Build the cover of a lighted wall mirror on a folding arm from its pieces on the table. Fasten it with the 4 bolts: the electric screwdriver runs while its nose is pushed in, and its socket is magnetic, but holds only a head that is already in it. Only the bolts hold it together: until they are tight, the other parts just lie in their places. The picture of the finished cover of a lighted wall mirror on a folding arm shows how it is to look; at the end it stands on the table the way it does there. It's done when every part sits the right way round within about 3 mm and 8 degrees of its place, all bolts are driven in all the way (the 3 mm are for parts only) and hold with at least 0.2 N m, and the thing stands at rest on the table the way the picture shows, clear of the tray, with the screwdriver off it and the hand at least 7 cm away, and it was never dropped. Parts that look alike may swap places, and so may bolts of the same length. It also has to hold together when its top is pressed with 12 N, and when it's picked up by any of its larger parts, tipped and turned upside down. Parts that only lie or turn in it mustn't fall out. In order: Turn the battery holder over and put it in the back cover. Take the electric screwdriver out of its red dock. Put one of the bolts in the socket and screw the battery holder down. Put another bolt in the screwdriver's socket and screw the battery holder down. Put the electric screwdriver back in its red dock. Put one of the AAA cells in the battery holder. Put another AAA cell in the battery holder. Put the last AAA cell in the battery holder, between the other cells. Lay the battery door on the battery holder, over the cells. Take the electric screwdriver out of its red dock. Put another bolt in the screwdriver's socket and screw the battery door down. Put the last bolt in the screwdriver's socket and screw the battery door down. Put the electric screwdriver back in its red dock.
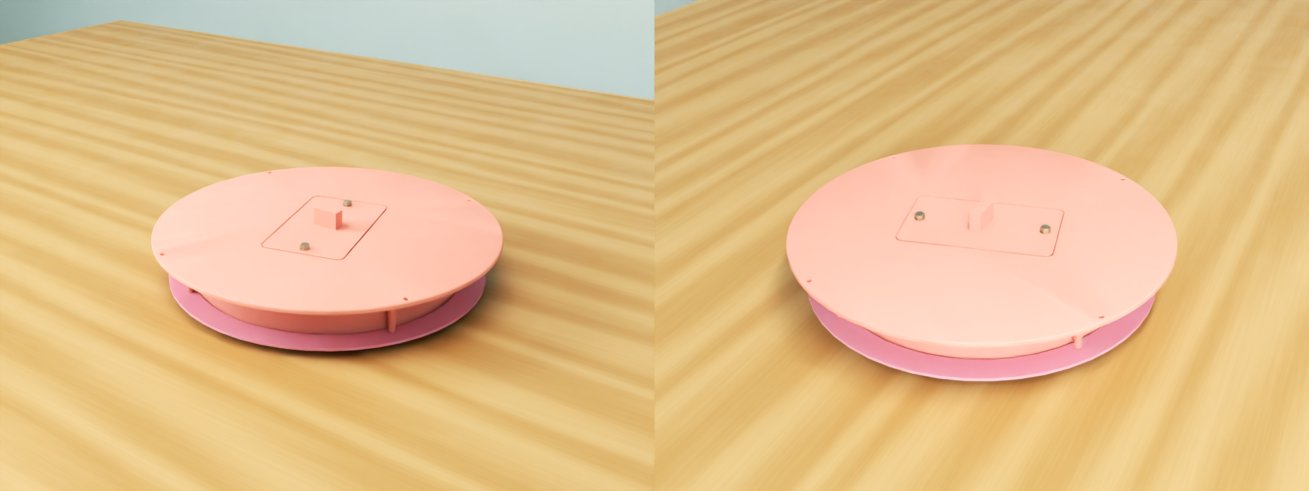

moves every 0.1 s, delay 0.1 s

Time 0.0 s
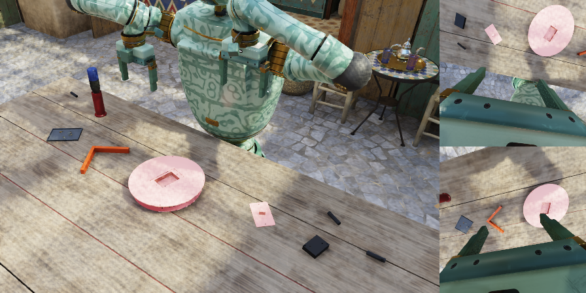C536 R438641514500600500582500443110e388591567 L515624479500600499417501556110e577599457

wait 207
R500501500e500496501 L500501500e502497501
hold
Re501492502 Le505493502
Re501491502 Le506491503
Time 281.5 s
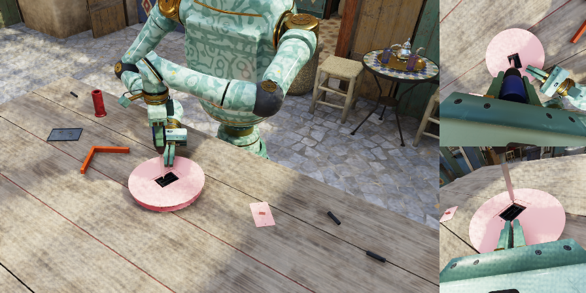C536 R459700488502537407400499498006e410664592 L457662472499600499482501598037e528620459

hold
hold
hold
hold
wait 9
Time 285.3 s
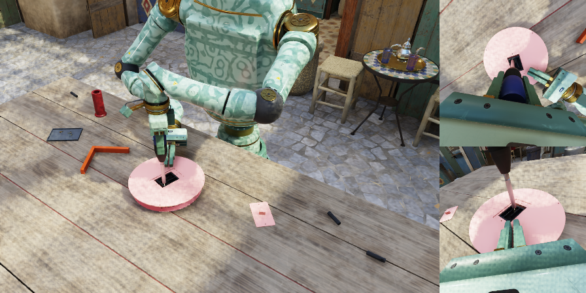C536 R459700488502537407400499498006e410664592 L457669471499600499482501598037e528626460

hold
hold
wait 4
L500499500
L499499499
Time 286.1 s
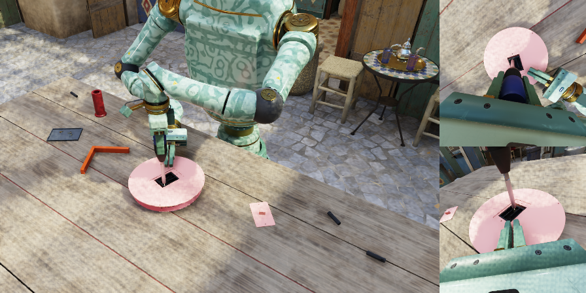C536 R458700488502537407400499498006e410664592 L457669471499600499482501598037e528626460

hold
L500499499
L501500500
L502500501
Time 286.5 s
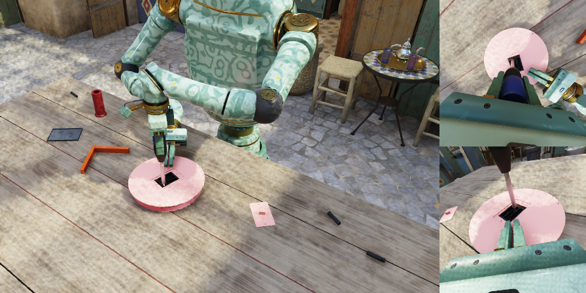C536 R458700488502537407400499498006e410664592 L457669471499600499482501598037e528626460

hold
L502500501
L501500502
L500500502
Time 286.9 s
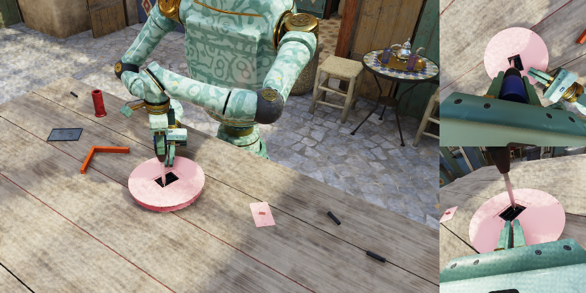C536 R458700488502537407400499498006e410664592 L458669471499600499482501598037e529626460

L499500502
L499500501
L498500500
hold
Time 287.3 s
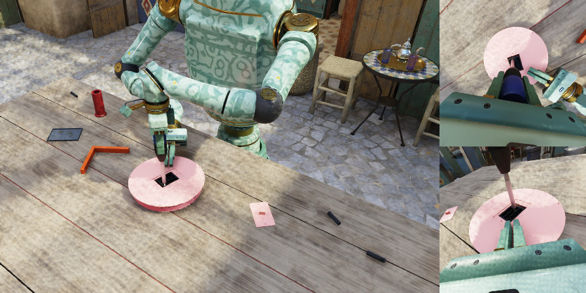C536 R458700488502537407400499498006e410664592 L457669471500600499482501598037e528625460

L499499499
L500499499
L500499498
L501499499
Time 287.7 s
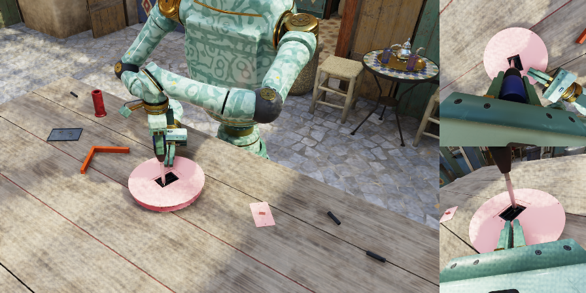C536 R458700488502537407400499498006e410664592 L457669471500600499482501598037e528625461

L501500501
hold
hold
hold
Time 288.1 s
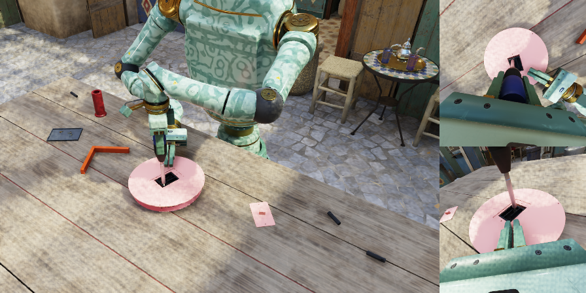C536 R458700488502537407400499498006e410664592 L457669471499600498482501598037e528625460

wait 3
Le502458490
hold
L500498498
L500499499
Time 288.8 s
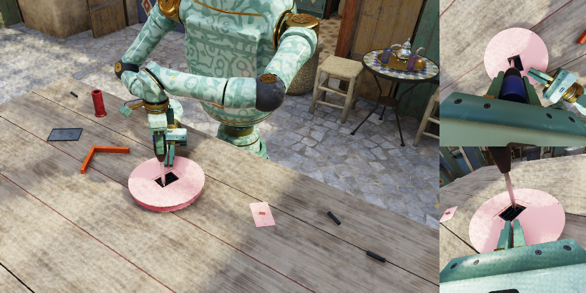C536 R458700488502537407400499498006e410664592 L457669471499600498483502598037e529615458

L500500498
L501499499
L502499500
L502499501
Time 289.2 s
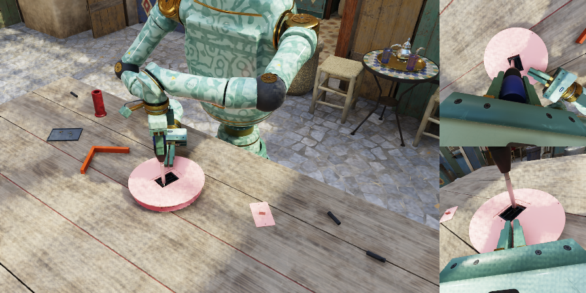C536 R458700488502537407400499498006e410664592 L457669471499600499483501598037e529615458

L502499502
L501500502
L500500502
L499499502
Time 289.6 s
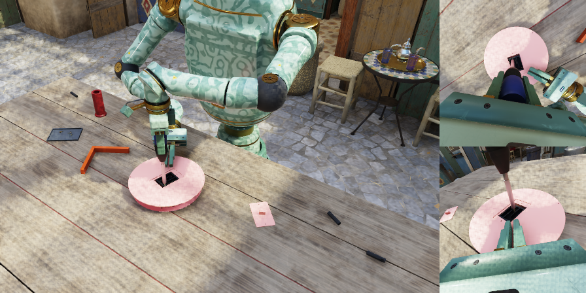C536 R458700488502537407400499498006e410664592 L458669471499600499483501598037e529615458

L498499502
L498500501
L498499499
L498499498
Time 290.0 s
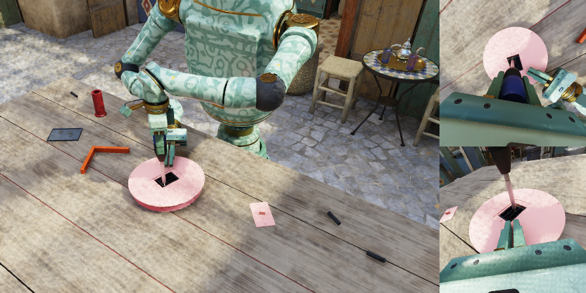C536 R458700488502537407400499498006e410664592 L457669472500600499483501598037e528615458

L499499498
L501500498
hold
L501500500
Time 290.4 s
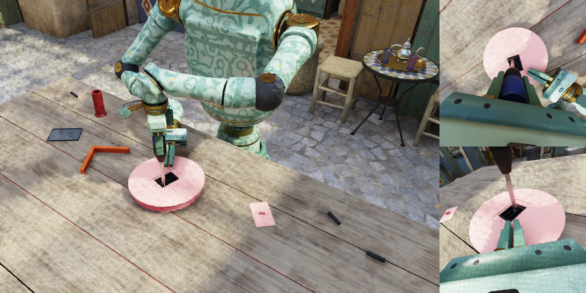C536 R458700488502537407400499498006e410664592 L457669471500600500483500598037e528615458

L501500501
hold
hold
hold
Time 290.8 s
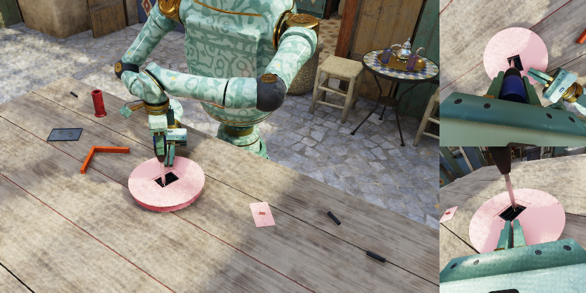C536 R458700488502537407400499498006e410664592 L457669471499600499483501598037e529615458

hold
hold
Le498478498
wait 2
L500496500
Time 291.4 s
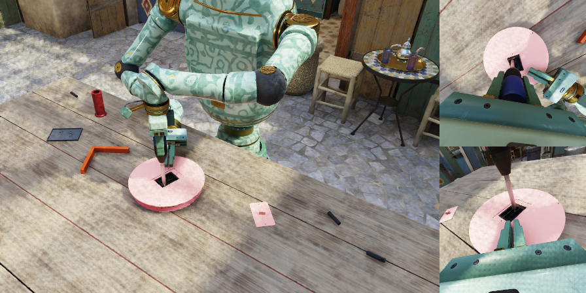C536 R458700488502537407400499498006e410664592 L457669471500600499483501599037e528610457

L500492500
L500488500
L500485500
L500485500
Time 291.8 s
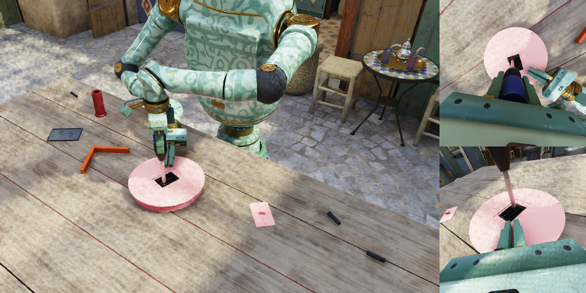C536 R458700488502537407400499498006e410664592 L457666471499600499483501598037e529607457

L500486500
L501490500
hold
hold
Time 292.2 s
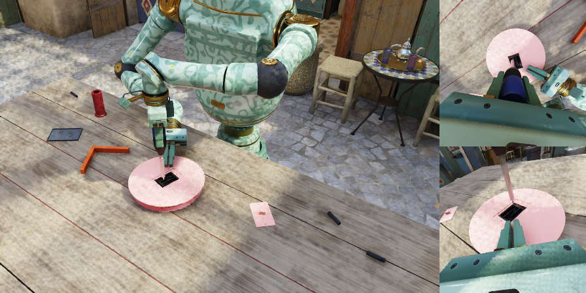C536 R458700488502537407400499498006e410664592 L457662471499600499483501598037e529605457

hold
hold
hold
hold
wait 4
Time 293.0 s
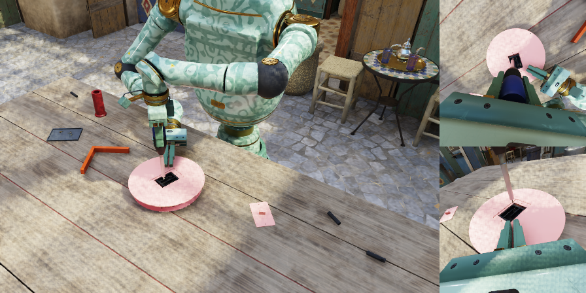C536 R458700488502537407400499498006e410664592 L457662471499600499483501598037e529605457

hold
hold
hold
hold
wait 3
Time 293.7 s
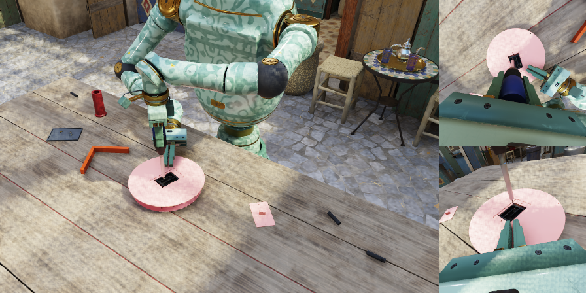C536 R458700488502537407400499498006e410664592 L457662471499600499483501598037e529605457

hold
hold
hold
hold
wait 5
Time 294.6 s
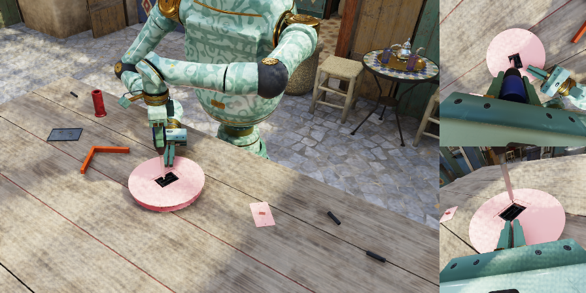C536 R458700488502537407400499498006e410664592 L457662471499600499483501598037e529605457

hold
hold
hold
hold
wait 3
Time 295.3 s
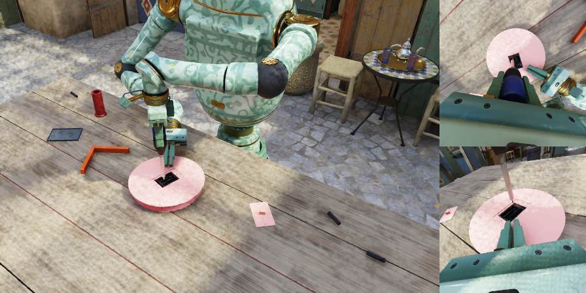C536 R458700488502537407400499498006e410664592 L457662471499600499483501598037e529605457

hold
hold
hold
hold
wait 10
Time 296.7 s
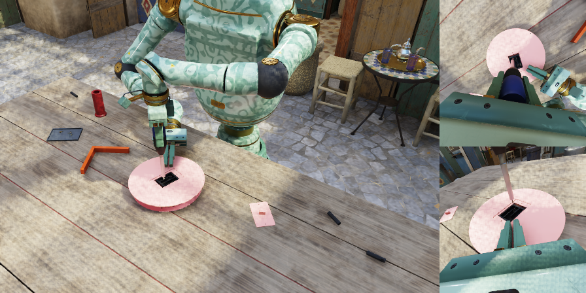C536 R458700488502537407400499498006e410664592 L457662471499600499483501598037e529605457

hold
hold
hold
hold
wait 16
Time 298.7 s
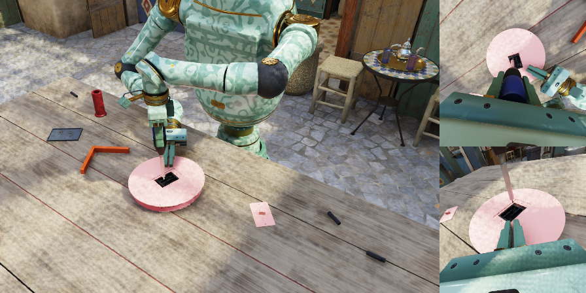C536 R458700488502537407400499498006e410664592 L457662471499600499483501598037e529605457

hold
hold
hold
hold
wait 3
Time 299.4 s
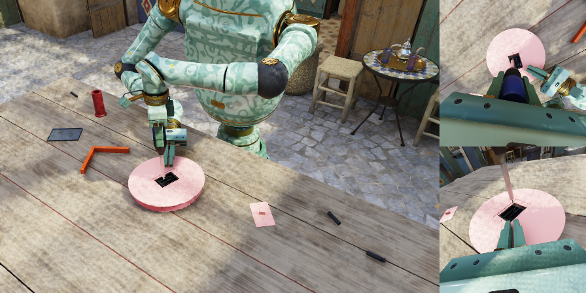C536 R458700488502537407400499498006e410664592 L457662471499600499483501598037e529605457

hold
hold
hold
hold
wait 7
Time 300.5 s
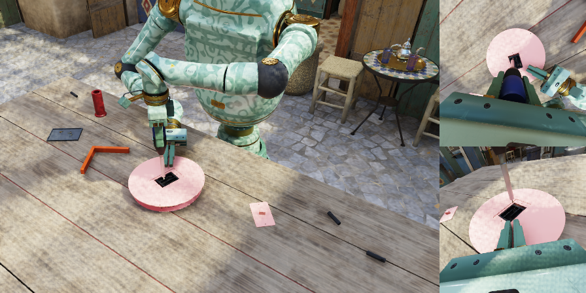C536 R458700488502537407400499498006e410664592 L457662471499600499483501598037e529605457

hold
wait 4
L500500501
L500504501
L501508501
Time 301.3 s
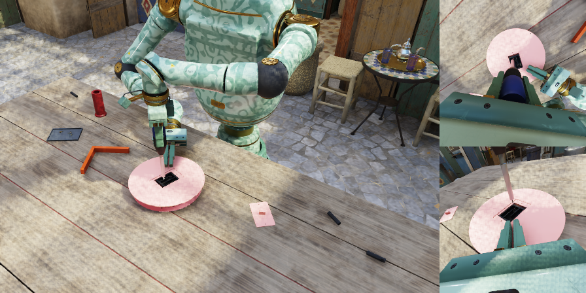C536 R458700488502537407400499498006e410664592 L457662471499600499483501598037e529605457

L501510501
L501509501
L500507501
L500504501
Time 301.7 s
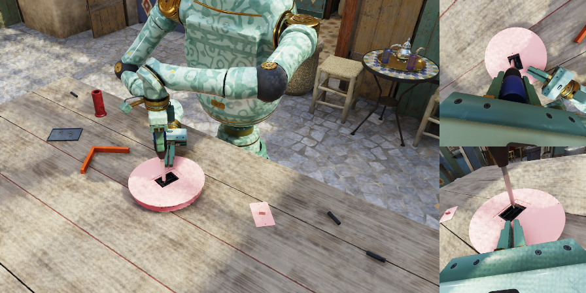C536 R458700488502537407400499498006e410664592 L457666471499600499483501598037e529608457

hold
hold
hold
hold
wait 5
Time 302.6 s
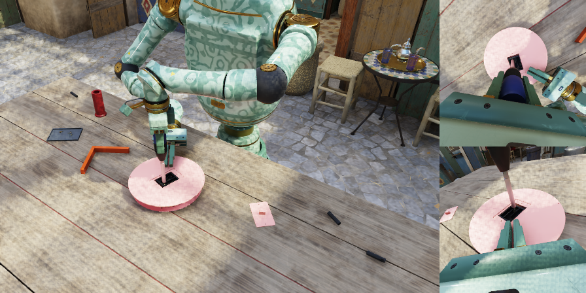C536 R458700488502537407400499498006e410664592 L457668471499600499483501598037e529608457

hold
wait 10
L500500501
L500501501
L500502500
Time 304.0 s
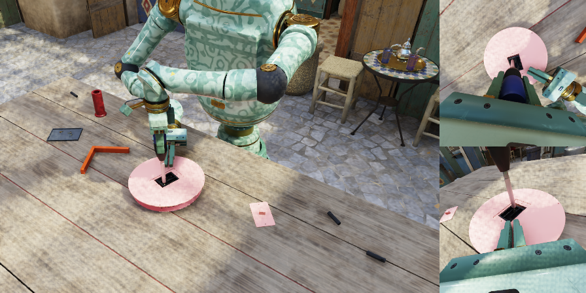C536 R458700488502537407400499498006e410664592 L457668472499600499483501598037e529609457

L500502500
L500503501
L500503501
L500503501
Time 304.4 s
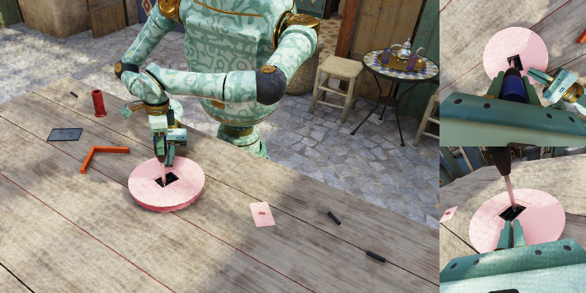C536 R458700488502537407400499498006e410664592 L457670472500600499483501598037e528610457

L500503500
L500498500
hold
hold
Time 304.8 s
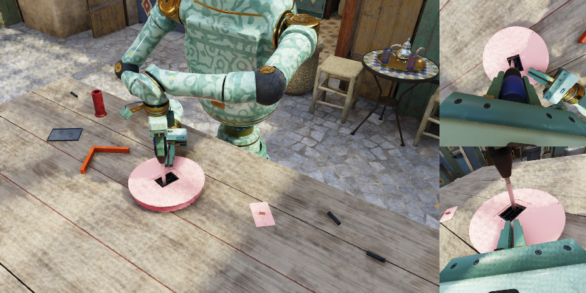C536 R459700488502537407400499498006e410664592 L457670472500600499483501598037e528610458

hold
hold
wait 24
L500499501
L500501501
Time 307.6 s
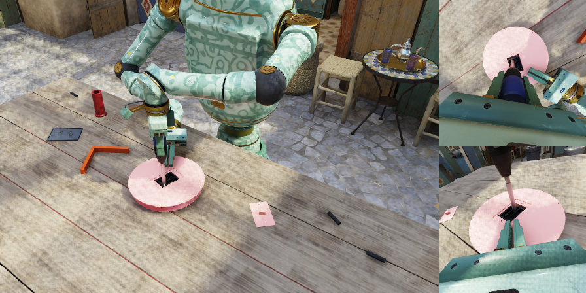C536 R458700488502537407400499498006e410664592 L457670472500600499483501598037e528610457

L500503500
L500505500
hold
hold
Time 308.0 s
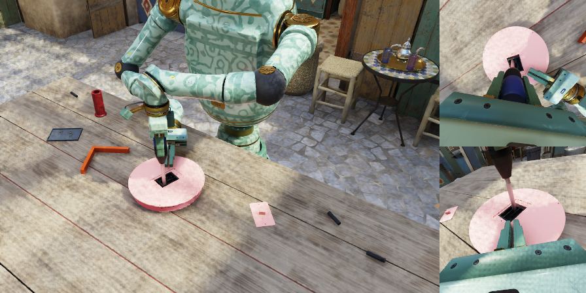C536 R459700488502537407400499498006e410664592 L457671472500600499483501598037e528610458

L500503500
L500504500
hold
hold
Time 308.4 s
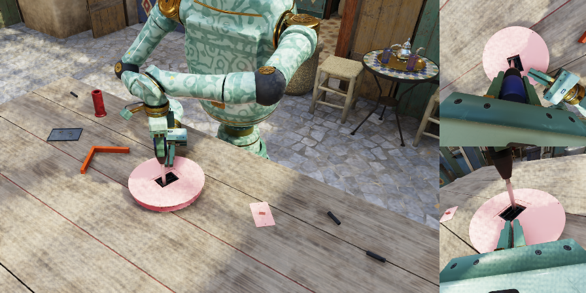C536 R459700488502537407400499498006e410664592 L457671472500600499483501598037e528610458

L500504500
hold
hold
L500504500
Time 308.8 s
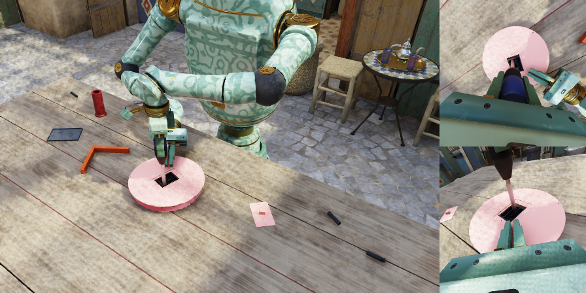C536 R459700488502537407400499498006e410664592 L457671472500600499483501598037e528611458

hold
L500504500
hold
L500504500
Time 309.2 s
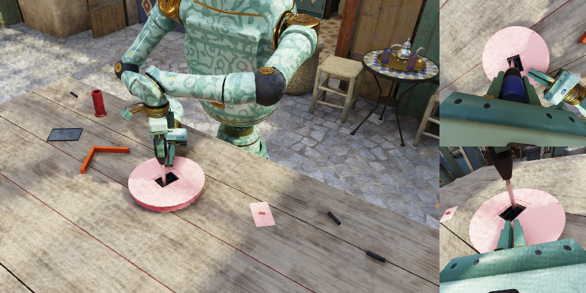C536 R459700488502537407400499498006e410664592 L457671472500600499483501598037e528611458

hold
L500505500
hold
hold
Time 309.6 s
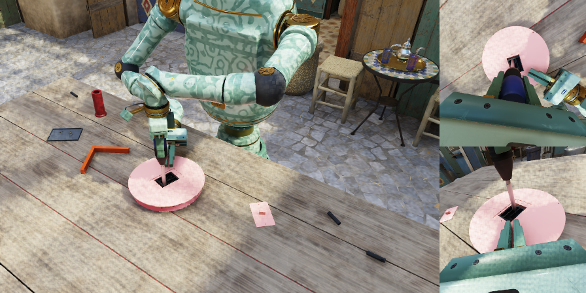C536 R459700488502537407400499498006e410664592 L457672472500600499483501599037e528611458

hold
hold
hold
hold
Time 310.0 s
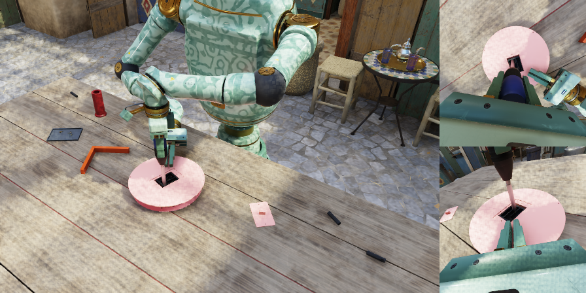C536 R459700488502537407400499498006e410664592 L457672472500600499483501599037e528611458

L500505500
hold
L500504500
hold
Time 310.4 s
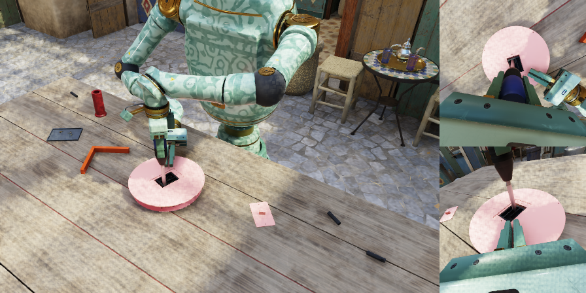C536 R459700488502537407400499498006e410664592 L457672472500600499483501599037e528611458

hold
hold
L500504500
L500505500
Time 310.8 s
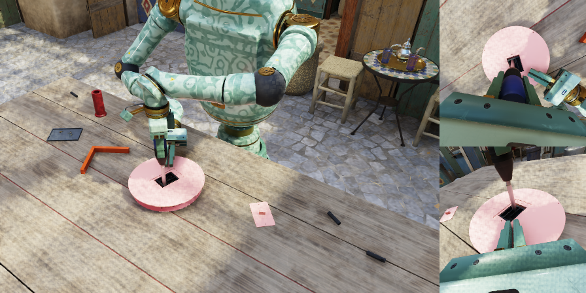C536 R459700488502537407400499498006e410664592 L457672472500600499483501599037e528611458

hold
hold
hold
hold
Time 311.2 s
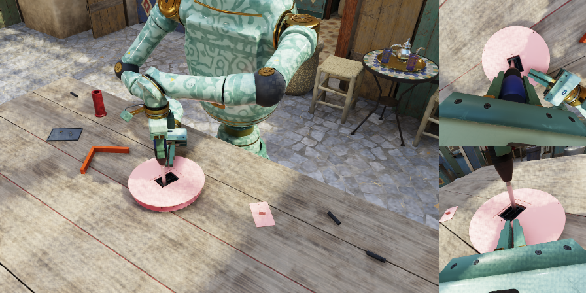C536 R459700488502537407400499498006e410664592 L457672471500600499482501598036e528611458

L500504501
hold
hold
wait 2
Le499488500
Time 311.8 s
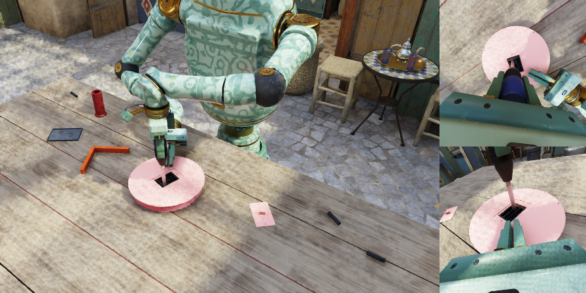C536 R459700488502537407400499498006e410664592 L457672472500600499483501598037e528611458

hold
hold
hold
hold
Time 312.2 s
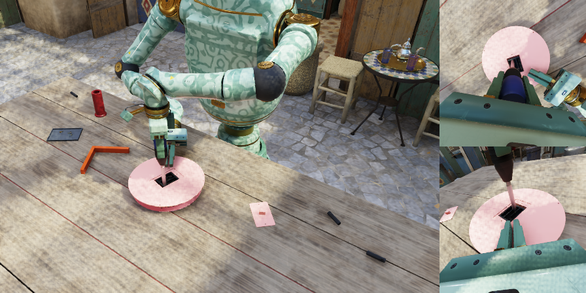C536 R459700488502537407400499498006e410664592 L457672472500600498483502598037e527607458

hold
hold
hold
hold
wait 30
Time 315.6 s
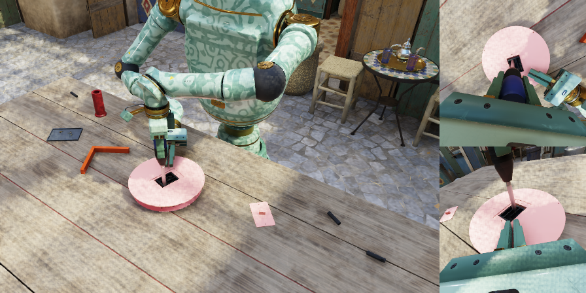C536 R459700488502537407400499498006e410664592 L457672472500600498483502599037e527607458

hold
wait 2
L500502500
L500497500
R500501500 L500490500
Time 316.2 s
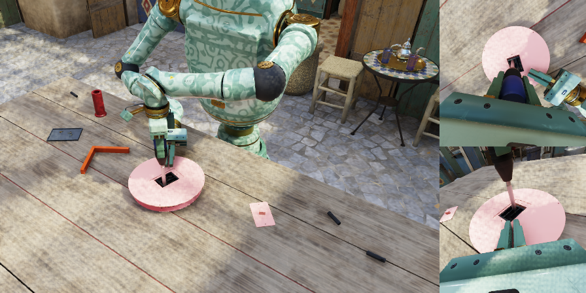C536 R459700488502537407400499498006e410664592 L457672472500600498483501599037e527607458

L501482500
R500501501 L501471500
L501469500
R500500500 L500471500
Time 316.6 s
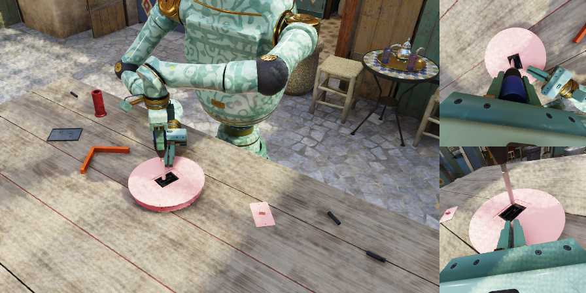C536 R458700488502536407400499498006e410664592 L457662471499600499483501598037e529601457

R500494500 L500477501
R498487502 L500483501
R489479507 L500491501
R478477512
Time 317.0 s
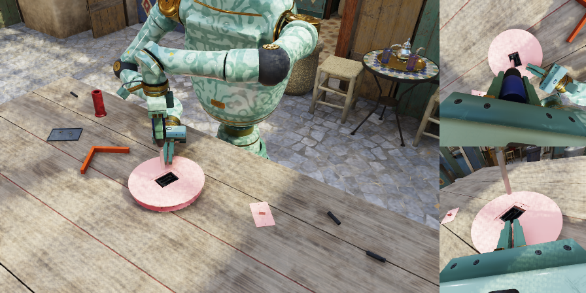C536 R458696489502537407400499498006e409663592 L457655472499600499483501598037e529596458

R466486518
R458496522500501497500
R456501523503505490500
R459501522505509482500
